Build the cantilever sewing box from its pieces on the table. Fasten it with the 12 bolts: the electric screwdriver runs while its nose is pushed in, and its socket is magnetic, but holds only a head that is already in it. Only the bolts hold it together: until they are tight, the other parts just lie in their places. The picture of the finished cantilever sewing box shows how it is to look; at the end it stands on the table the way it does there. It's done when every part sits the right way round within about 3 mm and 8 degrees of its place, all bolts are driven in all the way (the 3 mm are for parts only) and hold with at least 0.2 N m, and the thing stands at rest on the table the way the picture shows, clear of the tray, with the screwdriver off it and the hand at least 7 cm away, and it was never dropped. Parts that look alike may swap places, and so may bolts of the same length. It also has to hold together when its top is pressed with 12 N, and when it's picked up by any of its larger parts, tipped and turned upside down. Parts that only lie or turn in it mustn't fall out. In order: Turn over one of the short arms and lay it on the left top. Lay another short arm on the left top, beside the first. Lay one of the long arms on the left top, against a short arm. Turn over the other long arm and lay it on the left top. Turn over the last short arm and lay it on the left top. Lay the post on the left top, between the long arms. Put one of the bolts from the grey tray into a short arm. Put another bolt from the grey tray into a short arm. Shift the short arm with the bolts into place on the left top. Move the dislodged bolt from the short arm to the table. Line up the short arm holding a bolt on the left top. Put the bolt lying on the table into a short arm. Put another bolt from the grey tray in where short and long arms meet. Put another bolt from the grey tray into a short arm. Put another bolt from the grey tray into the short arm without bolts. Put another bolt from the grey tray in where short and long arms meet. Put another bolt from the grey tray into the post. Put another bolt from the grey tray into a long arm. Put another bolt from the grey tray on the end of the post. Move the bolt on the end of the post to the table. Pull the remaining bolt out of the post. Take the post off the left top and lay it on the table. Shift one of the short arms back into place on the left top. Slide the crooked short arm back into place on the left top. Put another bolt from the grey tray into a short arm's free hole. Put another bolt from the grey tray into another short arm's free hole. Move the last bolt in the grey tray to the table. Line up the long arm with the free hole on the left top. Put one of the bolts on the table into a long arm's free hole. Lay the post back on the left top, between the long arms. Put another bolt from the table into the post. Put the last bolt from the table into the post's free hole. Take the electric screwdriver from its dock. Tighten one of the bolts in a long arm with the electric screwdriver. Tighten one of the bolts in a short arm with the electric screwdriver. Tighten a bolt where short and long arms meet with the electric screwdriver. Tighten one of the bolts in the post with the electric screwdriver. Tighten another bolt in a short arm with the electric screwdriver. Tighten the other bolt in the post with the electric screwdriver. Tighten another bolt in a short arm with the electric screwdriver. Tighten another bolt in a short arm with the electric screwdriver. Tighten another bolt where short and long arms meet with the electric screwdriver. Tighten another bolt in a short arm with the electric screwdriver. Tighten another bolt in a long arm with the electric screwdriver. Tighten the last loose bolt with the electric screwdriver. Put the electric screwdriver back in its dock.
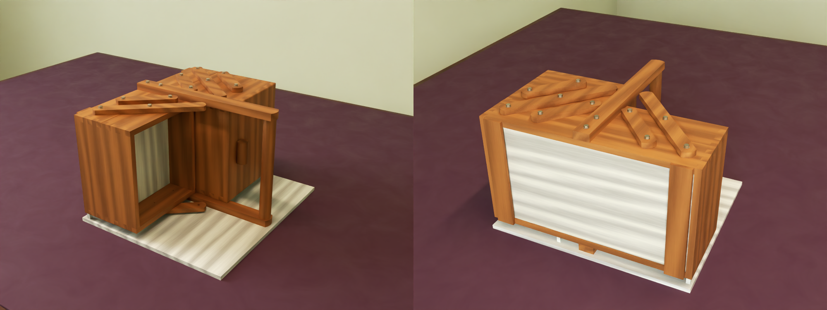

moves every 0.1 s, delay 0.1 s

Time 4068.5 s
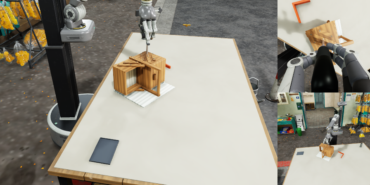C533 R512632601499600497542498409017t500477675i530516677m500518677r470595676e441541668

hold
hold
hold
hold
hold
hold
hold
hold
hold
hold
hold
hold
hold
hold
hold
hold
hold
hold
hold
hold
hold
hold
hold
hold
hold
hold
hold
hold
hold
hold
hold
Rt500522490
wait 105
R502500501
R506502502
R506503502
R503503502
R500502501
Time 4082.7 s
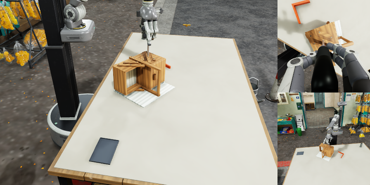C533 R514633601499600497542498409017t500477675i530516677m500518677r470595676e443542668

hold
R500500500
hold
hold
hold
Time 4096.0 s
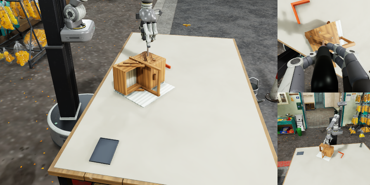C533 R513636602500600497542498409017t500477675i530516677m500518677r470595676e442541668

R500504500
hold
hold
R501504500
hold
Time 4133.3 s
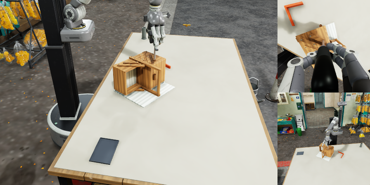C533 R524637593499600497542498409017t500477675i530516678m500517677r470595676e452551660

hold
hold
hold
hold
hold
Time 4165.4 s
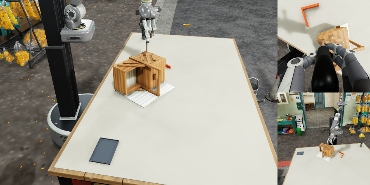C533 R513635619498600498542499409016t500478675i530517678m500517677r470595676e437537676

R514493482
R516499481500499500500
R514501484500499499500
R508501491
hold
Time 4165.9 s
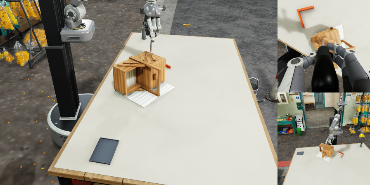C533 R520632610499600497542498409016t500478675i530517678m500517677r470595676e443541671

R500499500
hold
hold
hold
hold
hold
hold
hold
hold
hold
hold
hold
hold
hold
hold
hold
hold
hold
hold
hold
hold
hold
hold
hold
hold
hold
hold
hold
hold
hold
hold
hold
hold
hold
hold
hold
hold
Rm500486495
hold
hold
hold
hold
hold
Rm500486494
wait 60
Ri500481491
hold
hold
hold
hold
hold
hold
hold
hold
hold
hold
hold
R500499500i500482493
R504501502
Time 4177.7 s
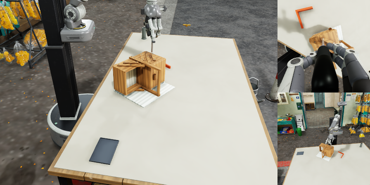C533 R520632610500600497542497409016t500478675i530517678m500517677r470595676e444542671

R506503503
R505503502i500482492
R501502500
R499501500
R499501500
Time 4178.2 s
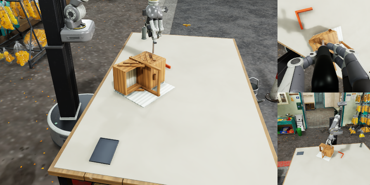C533 R522634610499600497543497410016t500478675i530517678m500517677r470595676e445543671

R500501500
R500502500
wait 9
R500503500
hold
R501504500
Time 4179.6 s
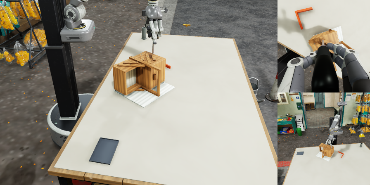C533 R522635610500600497542497409016t500478675i530517678m500517677r470595676e445543671

hold
R500504500
R500504500
hold
R501504500
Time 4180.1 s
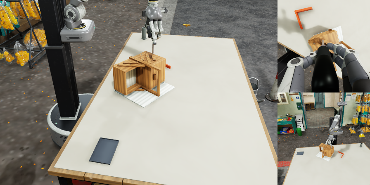C533 R522635610500600497542497409016t500478675i530517678m500517677r470595676e446543671

hold
R500504500
R500505500
hold
hold
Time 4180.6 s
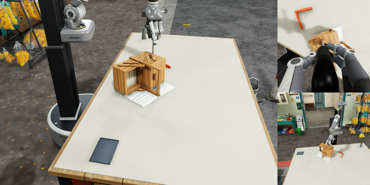C533 R522636610500600497542498410016t500478675i530517678m500517677r470595676e446543670

R501505500
hold
hold
R500505500
hold
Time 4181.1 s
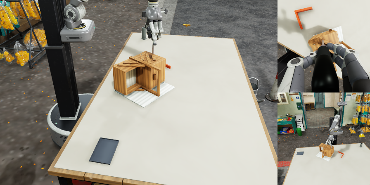C533 R522636610499600497542498410016t500478675i530517678m500517677r470595676e446543670

hold
R501505500
hold
R500506500
hold
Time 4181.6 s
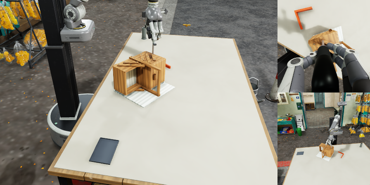C533 R522636610499600497543498410016t500478675i530517678m500517677r470595676e446543670

hold
R501505500
hold
R501506500
hold
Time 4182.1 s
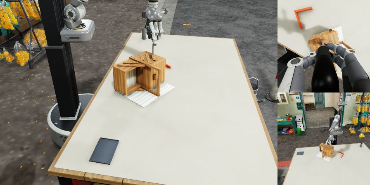C533 R522636610500600497543498410016t500478675i530517678m500517677r470595676e446543670

hold
hold
hold
hold
hold
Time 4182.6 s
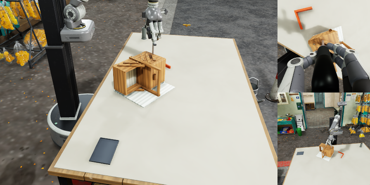C533 R522637610500600497543498410016t500478675i530517678m500517677r470595676e446543670

hold
hold
hold
hold
R500506500
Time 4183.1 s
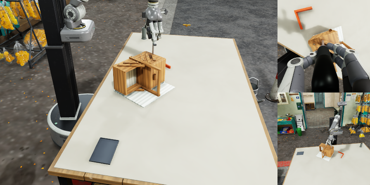C533 R522637610499600497543498410016t500478675i530517678m500517677r470595676e446543670

hold
R501505500
hold
hold
hold
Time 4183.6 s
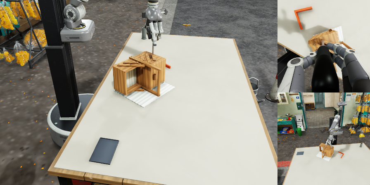C533 R522637610499600497543498410016t500478675i530517678m500517677r470595676e446543670

R500506500
hold
hold
R501505500
hold
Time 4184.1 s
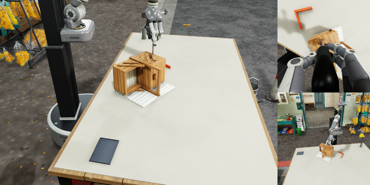C533 R522637610500600497543498410016t500478675i530517678m500517677r470595676e446543670

R501506500
hold
hold
hold
hold
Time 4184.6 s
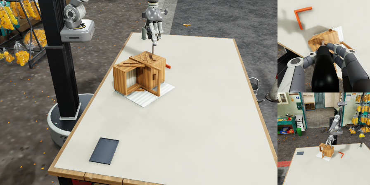C533 R522637610500600497543498410016t500478675i530517678m500517677r470595676e446544670

hold
hold
hold
R500506500t500522490
hold
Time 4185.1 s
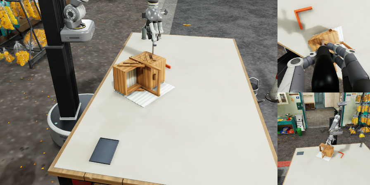C533 R522637610499600497543498410016t500478675i530517678m500517677r470595676e446544670

R501506500
hold
hold
hold
hold
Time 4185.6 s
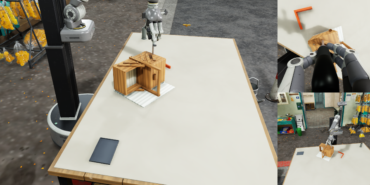C533 R522638610500600497542498410016t500478675i530517678m500517677r470595676e446544670

R501506500
hold
hold
hold
hold
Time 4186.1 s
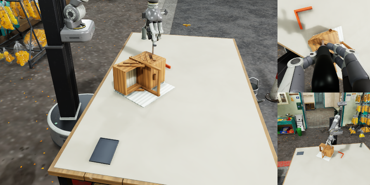C533 R522638610499600497543498410016t500478675i530517677m500517677r470595676e446544670

hold
hold
hold
hold
hold
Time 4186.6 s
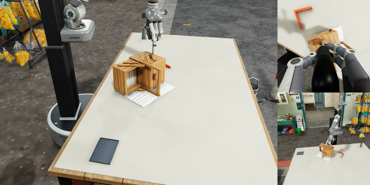C533 R522638610499600497543498410016t500478675i530517677m500517677r470595676e446544670

hold
hold
hold
hold
hold
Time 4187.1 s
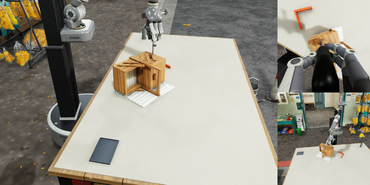C533 R522638610499600497543498410016t500478675i530517677m500517677r470595676e446544670

hold
hold
hold
hold
hold
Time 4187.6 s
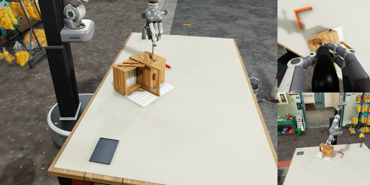C533 R522638610499600497543498410016t500478675i530517677m500517677r470595676e446544670

hold
hold
hold
hold
hold
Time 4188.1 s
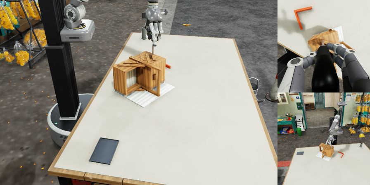C533 R522638610499600497543498410016t500478675i530517677m500517677r470595676e446544670

hold
hold
hold
hold
hold
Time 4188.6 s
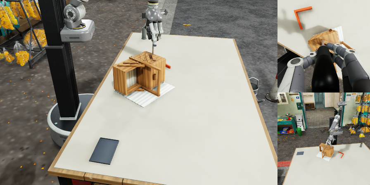C533 R522638610499600497542498410016t500478675i530517677m500517677r470595676e446544670

hold
hold
hold
hold
hold
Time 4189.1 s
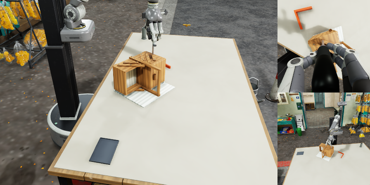C533 R522638610499600497543498410016t500478675i530517677m500517677r470595676e446544670

hold
hold
hold
hold
hold
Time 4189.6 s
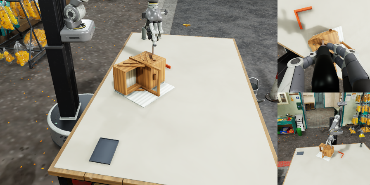C533 R522638610499600497543498410016t500478675i530517677m500517677r470595676e446544670

hold
hold
hold
hold
hold
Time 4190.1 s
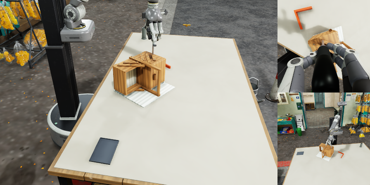C533 R522638610499600497543498410016t500478675i530517677m500517677r470595676e446544670

hold
hold
hold
hold
Rm500487495
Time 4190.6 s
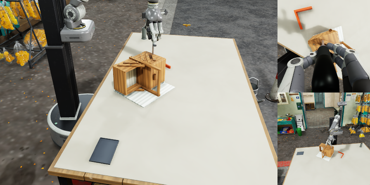C533 R522638610499600497542498410016t500478675i530517677m500517677r470595676e446544670

hold
hold
hold
hold
hold
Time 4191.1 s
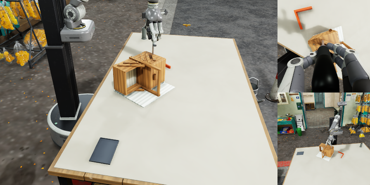C533 R522638610499600497542498410016t500478675i530517677m500517677r470595676e446544670

hold
hold
hold
hold
hold
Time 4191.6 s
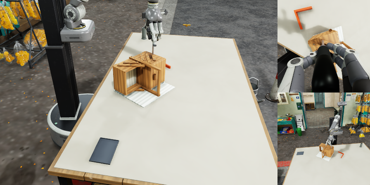C533 R522638610499600497542498410016t500478675i530517677m500517677r470595676e446544670

hold
hold
hold
hold
hold
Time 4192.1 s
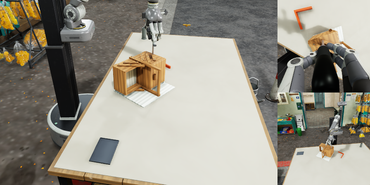C533 R522638610499600497543498410016t500478675i530517677m500517677r470595676e446544670

hold
hold
hold
hold
hold
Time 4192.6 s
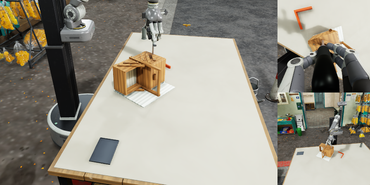C533 R522638610499600497542498410016t500478675i530517677m500517677r470595676e446544670

hold
hold
hold
hold
hold
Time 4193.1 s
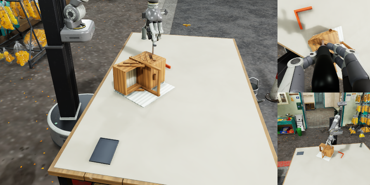C533 R522638610499600497542498410016t500478675i530517677m500517677r470595676e446544670

hold
hold
hold
hold
hold
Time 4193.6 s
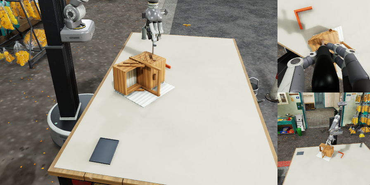C533 R522638610499600497542498410016t500478675i530517677m500517677r470595676e446544670

hold
hold
hold
hold
hold
hold
hold
hold
hold
hold
hold
hold
hold
hold
hold
hold
hold
hold
hold
hold
hold
hold
hold
hold
hold
hold
hold
hold
hold
hold
hold
hold
hold
hold
hold
hold
hold
Ri500481492
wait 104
Rm500488495
hold
hold
hold
hold
hold
hold
hold
hold
hold
hold
hold
hold
hold
hold
hold
hold
hold
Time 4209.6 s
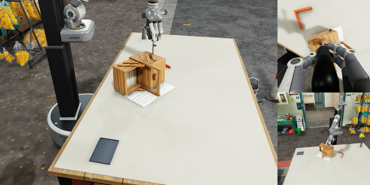C533 R522638610500600497542498409016t500478675i530517678m500517677r470595676e446544670

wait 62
Rm500488496
hold
hold
hold
hold
hold
hold
hold
hold
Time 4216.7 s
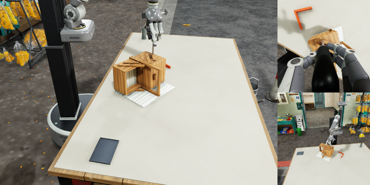C533 R522638610500600497542498409016t500478675i530517678m500517677r470595676e446544670

hold
hold
hold
hold
hold
hold
hold
hold
hold
hold
hold
hold
hold
hold
hold
hold
hold
hold
hold
hold
hold
hold
Rm500488495
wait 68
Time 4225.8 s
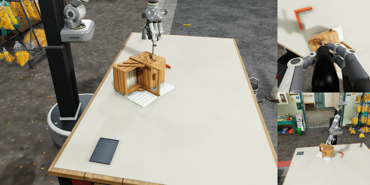C533 R522638610500600497542498409016t500478675i530517678m500517677r470595676e446544670

hold
hold
hold
hold
hold
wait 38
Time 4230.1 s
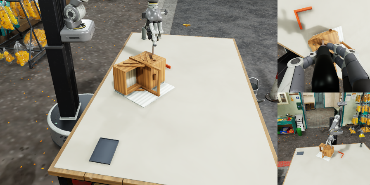C533 R522638610500600497542498409016t500478675i530517678m500517677r470595676e446544670

hold
hold
hold
hold
hold
hold
hold
hold
hold
hold
hold
hold
hold
hold
hold
hold
hold
Rm500488496
hold
hold
hold
hold
hold
hold
hold
hold
hold
hold
hold
hold
hold
hold
hold
hold
hold
hold
hold
hold
hold
hold
hold
hold
hold
hold
hold
hold
hold
hold
hold
hold
hold
hold
hold
Rm500488495
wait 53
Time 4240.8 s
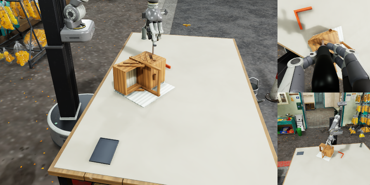C533 R522638610500600497542498409016t500478675i530517678m500517677r470595676e446544670

hold
hold
hold
hold
hold
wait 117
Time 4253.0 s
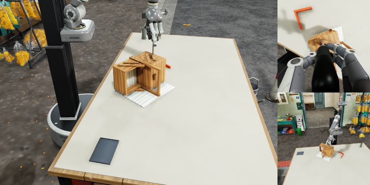C533 R522638610500600497542497409016t500478675i530517678m500517677r470595676e446544670

hold
hold
hold
hold
hold
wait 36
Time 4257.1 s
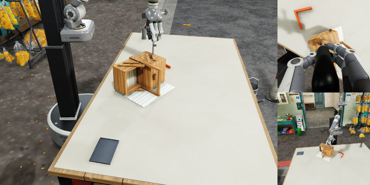C533 R522638610500600497542497409016t500478675i530517678m500517677r470595676e446544670

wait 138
Rm500488496
hold
hold
hold
hold
hold
hold
hold
hold
hold
hold
hold
hold
hold
hold
hold
hold
hold
hold
hold
hold
hold
hold
hold
hold
hold
hold
hold
hold
hold
hold
Rm500488495
hold
hold
hold
hold
hold
hold
hold
hold
hold
hold
hold
hold
hold
hold
hold
hold
hold
hold
hold
hold
hold
R500506501
hold
